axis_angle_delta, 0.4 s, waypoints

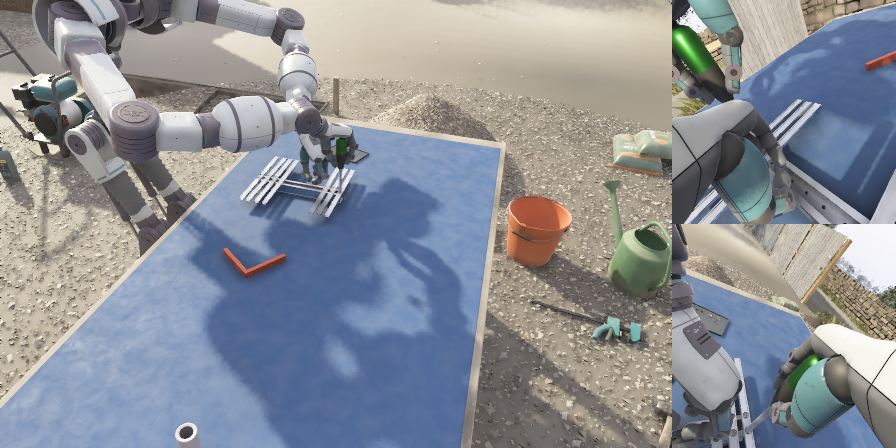R 813 -49 163, 11 13 -99, 57 81 17, 16, tips 24 41 153, 33 77 155, 9 77 155. L 712 -27 45, 0 -20 -98, -86 50 -10, 0, tips 24 -44 134, 27 -72 135, 8 -55 93. Base. Camera 1220 -1434 968, -23 77 -59, 95 30 2

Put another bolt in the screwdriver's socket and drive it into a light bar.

right position: 0.0 0.0 -0.1; gripper: 0.1; thumb: 0.1 2.2 -0.8; index: -0.1 -1.2 -0.4; middle: -0.1 -1.0 -0.4
left position: 0.0 0.0 0.0; thumb: 0.0 0.0 -0.1; index: 0.0 0.0 0.0; middle: 0.0 0.0 0.0
base: 0.0 0.0 0.0
